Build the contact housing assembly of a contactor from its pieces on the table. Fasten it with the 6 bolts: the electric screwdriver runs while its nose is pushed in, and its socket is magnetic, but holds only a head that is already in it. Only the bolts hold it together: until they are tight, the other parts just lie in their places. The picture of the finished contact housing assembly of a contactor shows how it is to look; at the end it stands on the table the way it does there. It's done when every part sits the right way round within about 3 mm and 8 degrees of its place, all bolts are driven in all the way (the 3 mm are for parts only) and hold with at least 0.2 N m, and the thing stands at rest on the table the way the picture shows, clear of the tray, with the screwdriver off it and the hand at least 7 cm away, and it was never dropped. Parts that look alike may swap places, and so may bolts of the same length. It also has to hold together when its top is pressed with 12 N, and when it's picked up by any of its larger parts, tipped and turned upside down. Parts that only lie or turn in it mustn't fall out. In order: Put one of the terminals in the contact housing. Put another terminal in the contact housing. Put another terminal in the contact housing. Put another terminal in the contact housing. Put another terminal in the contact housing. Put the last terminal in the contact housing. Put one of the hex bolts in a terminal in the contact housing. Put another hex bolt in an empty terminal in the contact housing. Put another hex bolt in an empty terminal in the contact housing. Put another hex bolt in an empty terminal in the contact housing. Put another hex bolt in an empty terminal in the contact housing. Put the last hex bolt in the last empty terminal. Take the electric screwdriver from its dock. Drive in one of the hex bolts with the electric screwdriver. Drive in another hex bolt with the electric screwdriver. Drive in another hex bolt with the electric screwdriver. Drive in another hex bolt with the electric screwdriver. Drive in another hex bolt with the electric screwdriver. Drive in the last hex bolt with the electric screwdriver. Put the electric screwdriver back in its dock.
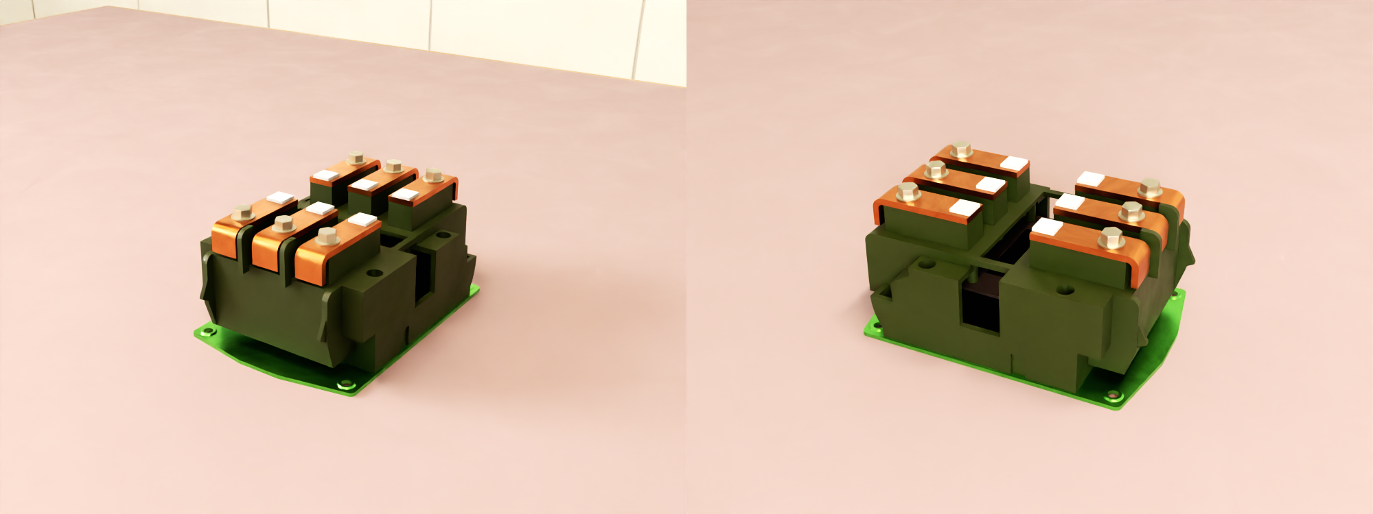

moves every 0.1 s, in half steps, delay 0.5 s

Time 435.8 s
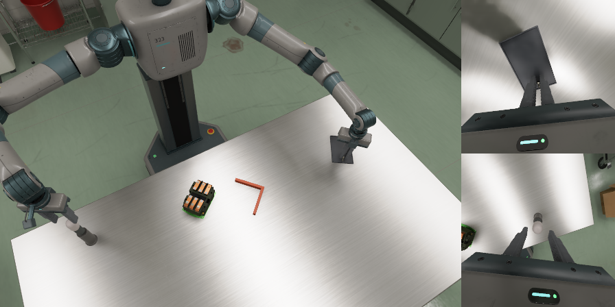C558 R361764347500600501400500502056e307699414 L631819444499600497595500470011e588744520

L366486466511456534500
L367486464512456532500
L369486465514458533500
L370486463514460533500e472526464
L372484464517460532500e480514466
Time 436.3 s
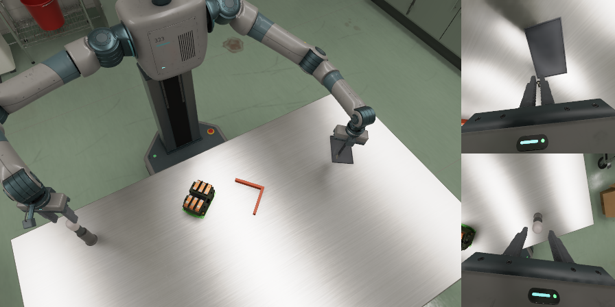C558 R361764347500600501400500502056e307699414 L614810439486599499598513488011e587745517

L373484465519460531500
L374482463521460532500e482510467
L374482463523462533500e480512466
L373480465525462534500
L371480466526464532500
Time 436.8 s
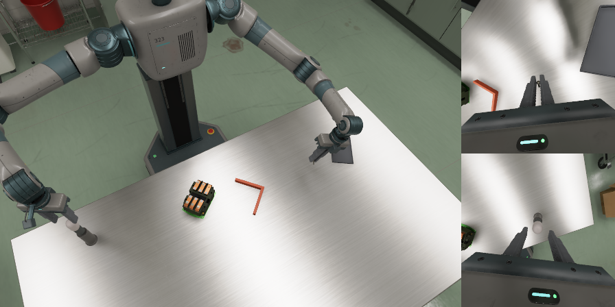C558 R361764347500600501400500502056e307699414 L585808431463593500591536523011e581752510

L371480466528464531500
L373482465529466530500
L373484465531468531500
L372480464533470532500
L372480464535472533500
